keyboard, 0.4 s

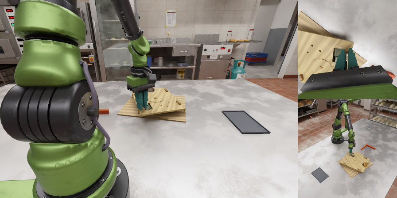R -31 256 486, 1 100 0, -80 0 -61, 11. Camera 314, -1 43 90, 100 1 0

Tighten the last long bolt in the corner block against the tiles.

> d2 w3 q33
